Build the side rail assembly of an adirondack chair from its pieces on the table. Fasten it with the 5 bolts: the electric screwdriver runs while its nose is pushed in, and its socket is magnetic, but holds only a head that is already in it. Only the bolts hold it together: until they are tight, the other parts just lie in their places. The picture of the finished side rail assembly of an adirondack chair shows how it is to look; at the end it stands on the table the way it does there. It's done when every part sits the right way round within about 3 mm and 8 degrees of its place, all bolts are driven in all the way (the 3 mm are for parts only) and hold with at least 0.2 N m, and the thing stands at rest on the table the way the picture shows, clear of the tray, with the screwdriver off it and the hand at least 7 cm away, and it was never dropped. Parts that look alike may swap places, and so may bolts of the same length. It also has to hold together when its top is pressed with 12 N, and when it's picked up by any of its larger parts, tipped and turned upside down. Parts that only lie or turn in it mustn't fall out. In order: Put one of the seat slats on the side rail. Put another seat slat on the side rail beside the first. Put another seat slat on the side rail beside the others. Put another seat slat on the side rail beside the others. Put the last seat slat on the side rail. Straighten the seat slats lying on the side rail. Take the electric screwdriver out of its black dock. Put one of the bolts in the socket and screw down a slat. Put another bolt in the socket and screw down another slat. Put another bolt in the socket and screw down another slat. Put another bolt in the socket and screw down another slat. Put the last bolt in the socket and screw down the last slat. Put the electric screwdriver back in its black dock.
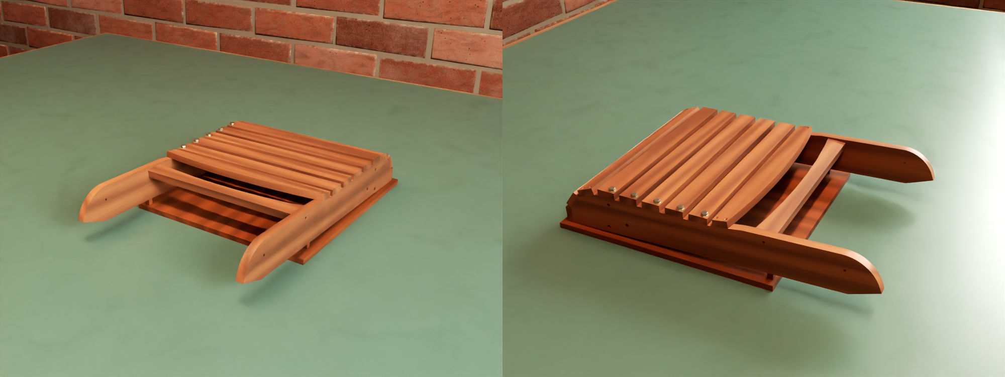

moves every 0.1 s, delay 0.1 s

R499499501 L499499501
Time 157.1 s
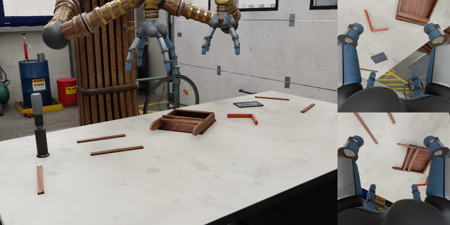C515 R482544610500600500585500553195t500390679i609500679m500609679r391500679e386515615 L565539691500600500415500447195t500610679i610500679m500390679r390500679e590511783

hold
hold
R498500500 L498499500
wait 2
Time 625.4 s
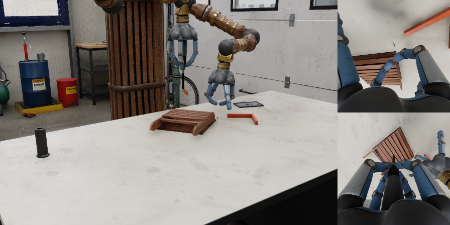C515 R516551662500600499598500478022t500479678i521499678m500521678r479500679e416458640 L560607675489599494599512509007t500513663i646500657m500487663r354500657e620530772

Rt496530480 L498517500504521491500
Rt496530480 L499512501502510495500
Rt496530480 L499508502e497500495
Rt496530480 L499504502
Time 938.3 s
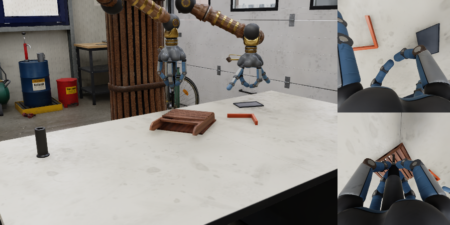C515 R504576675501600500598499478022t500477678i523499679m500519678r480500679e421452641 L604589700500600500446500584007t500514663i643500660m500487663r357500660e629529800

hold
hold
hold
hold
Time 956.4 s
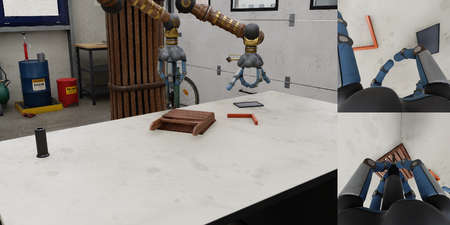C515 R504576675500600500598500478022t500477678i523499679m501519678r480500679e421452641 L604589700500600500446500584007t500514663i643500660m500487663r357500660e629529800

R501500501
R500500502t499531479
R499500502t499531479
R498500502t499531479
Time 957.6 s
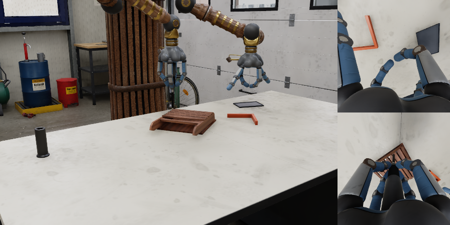C515 R504577676500600500598500478022t500477678i523499679m500519678r480500679e422452641 L604589700500600500446500584007t500514663i643500660m500487663r357500660e629529800

hold
Rt499531479
hold
hold
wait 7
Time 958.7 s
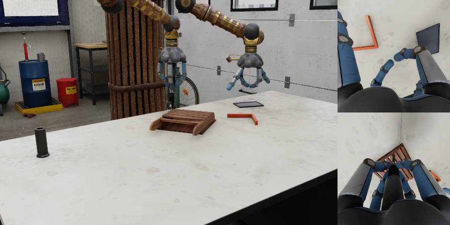C515 R504577676500600500598500478022t500477678i523499679m500519678r480500679e422452641 L604589700500600500446500584007t500514663i643500660m500487663r357500660e629529800

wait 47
Rm499457466
hold
hold
R499498500
hold
hold
hold
hold
hold
hold
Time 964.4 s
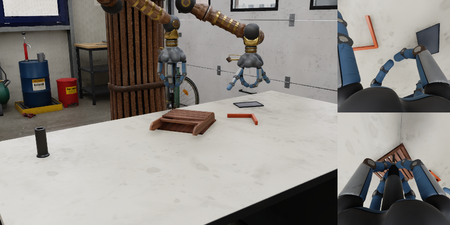C515 R504577676500600500598500478022t500477678i523499679m500519678r480500679e422452641 L604589700500600500446500584007t500514663i643500660m500487663r357500660e629529800

Rt499531480
Rt499531480
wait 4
R499499501
R499501501
R499503501
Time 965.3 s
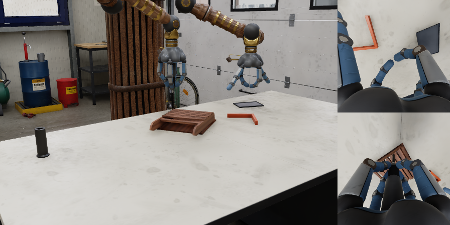C515 R504577676500600500598500478022t500477678i523499679m500519678r480500679e422452641 L604589700500600500446500584007t500514663i643500660m500487663r357500660e629529800

R499503501
R499505501
R499506501r545500464
R499507500
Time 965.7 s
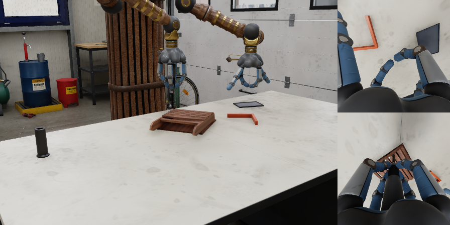C515 R504578676500600500598500478022t500477678i522499679m500519678r480500679e422453640 L604589700500600500446500584007t500514663i643500660m500487663r357500660e628529800

R498507500
R498508501t500531479m500458467r544500465
R498509501
R498510501
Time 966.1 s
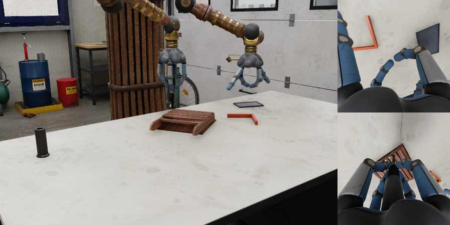C515 R504579676500600499598500478022t500477678i522499679m500519678r480500679e422454640 L604589700500600500446500584007t500514663i643500660m500487663r357500660e628529800

hold
R497511501
R497512501
R497513501t500527483i461500472m500463473r539500471
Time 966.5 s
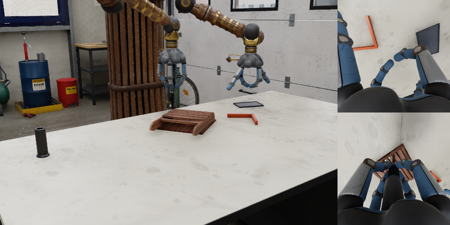C515 R504579676500600499598499478022t500477678i522499679m500519678r480500679e422454640 L604589700500600500446500584007t500514663i643500660m500487663r357500660e628529800

R498514501t500512494i482500491m500483491r518500490
R498515501t500501500i499500500m500499500r501500500
Rt500501500
R497516500
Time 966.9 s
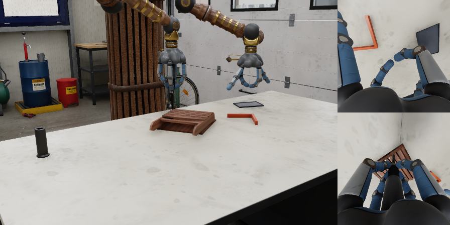C515 R504579676500600499598499479024t500476679i523499679m500520679r479500680e423454640 L604589700500600500446500584007t500514663i643500660m500487663r357500660e628529800

R498517500
R498518501
Ri497500499m500497499r504500499e505511498
R497519500t500504498r505500498
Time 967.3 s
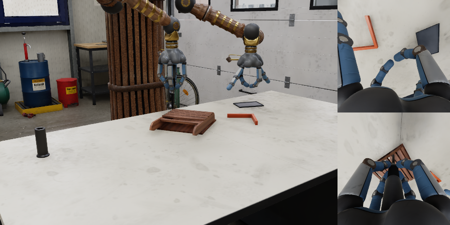C515 R504579676500600499598499479026t500475679i524499680m500521679r478500680e423455640 L604589700500600500446500584007t500514663i643500660m500487663r357500660e628529800

Ri496500499m501496499
Rt500505498i493501497m500494498r509500496
Rt500516491i476501486m500478487r526500485
Rt500527483i462501473m500463473r540500471
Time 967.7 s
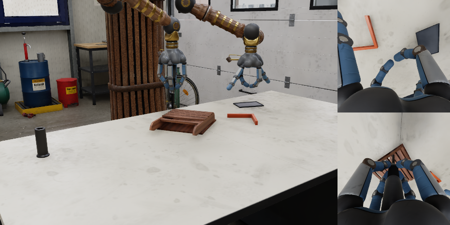C515 R504579676500600499598500479026t500475679i523499680m500521679r478500680e423454640 L604589700500600500446500584007t500514663i643500660m500487663r357500660e628529800

Rt500533478i455501465m500456465r547500462
Rt500532479m500457466
R498518500r546500463
hold
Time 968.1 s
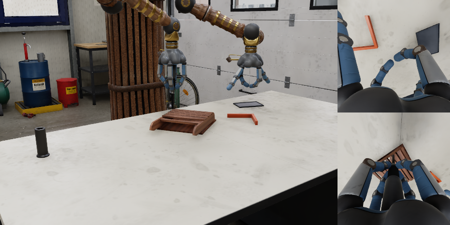C515 R504580676500600499598500478023t500477678i522500679m500519678r480500680e423454640 L604589700500600500446500584007t500514663i643500660m500487663r357500660e628529800

hold
hold
hold
hold
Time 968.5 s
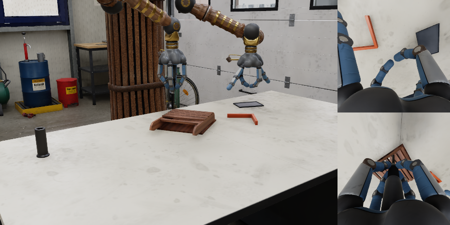C515 R504580676500600499598500478023t500477678i522500679m500519678r480500680e424454640 L604589700500600500446500584007t500514663i643500660m500487663r357500660e628529800

hold
hold
hold
hold
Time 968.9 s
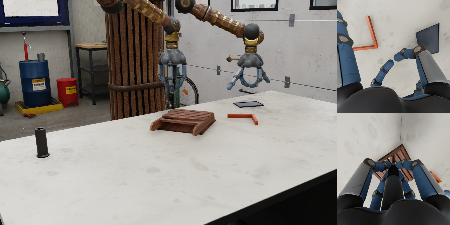C515 R504580676500600499598500478023t500477678i522500679m500519678r480500680e424454640 L604589700500600500446500584007t500514663i643500660m500487663r357500660e628529800

hold
hold
hold
hold
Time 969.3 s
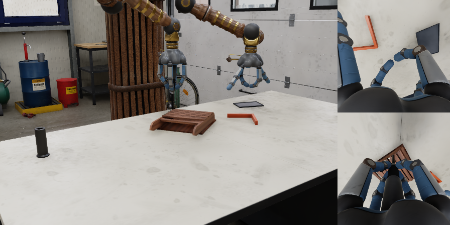C515 R504580676500600499598500478023t500477678i522500679m500519678r480500680e424455640 L604589700500600500446500584007t500514663i643500660m500487663r357500660e628529800

hold
hold
hold
hold
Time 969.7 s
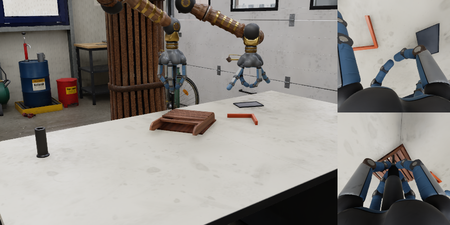C515 R504580676500600499598500478023t500477678i522500679m500519678r480500680e424455640 L604588700500600500446500584007t500514663i643500660m500487663r357500660e629529800

hold
hold
hold
hold
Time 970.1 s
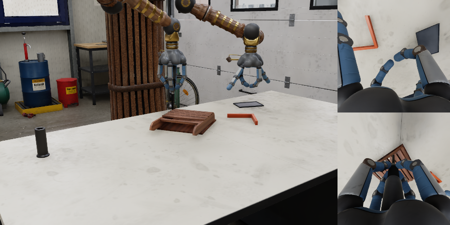C515 R504580676500600499598500478023t500477678i522500679m500519678r480500680e424455640 L604588700500600500446500584007t500514663i643500660m500487663r357500660e629529800

hold
Ri456501466
hold
hold
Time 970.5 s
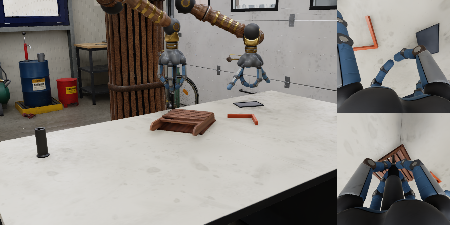C515 R504580676500600499598500479023t500477678i522499679m500519678r480500680e423455640 L604588700500600500446500584007t500514663i643500660m500487663r357500660e629529800

hold
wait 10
R497512500
R497507500
R497503501
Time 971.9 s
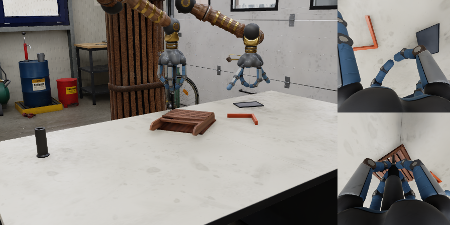C515 R504580676500600499598500478023t500477678i522500679m500519678r480500680e423455640 L604589700500600500446500584007t500514663i643500660m500487663r357500660e629529800

R498498501
R498497501
hold
R495501498502500497500
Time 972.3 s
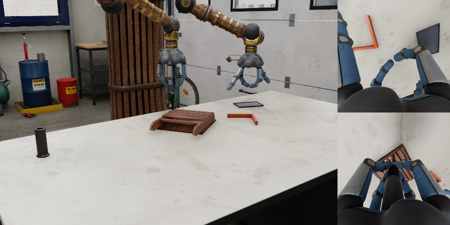C515 R504579676501600500598499478023t500477678i522500679m500519679r480501680e422454640 L604589700500600500446500584007t500514663i643500660m500487663r357500660e629529800

R491500495505500493500
R486501492508500489500e448510503
R482503490509500486500
R481504489510500485500
